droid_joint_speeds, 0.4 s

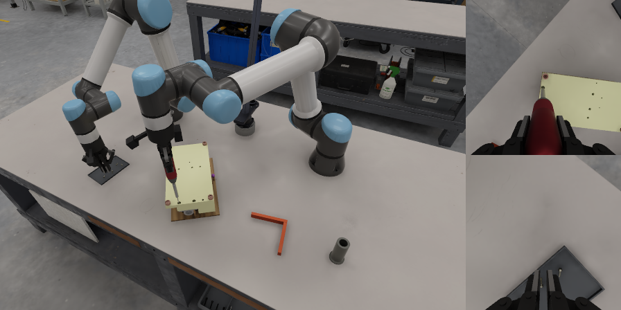R joints -14 10 124 134 83 127, 540 -376 66, 3 11 -99, 63 -78 -7, 8. L joints 26 20 73 93 89 -21, 571 17 300, 0 -1 -100, -73 -68 1, 33. Camera 1020 484 911, -63 -35 -69, -46 89 -2

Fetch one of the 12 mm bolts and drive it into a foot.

[-0.02, 0.12, 0.02, 0.14, 0.21, 0.13, 0.89, 0.00, 0.00, 0.00, 0.00, 0.00, 0.00, 0.72]
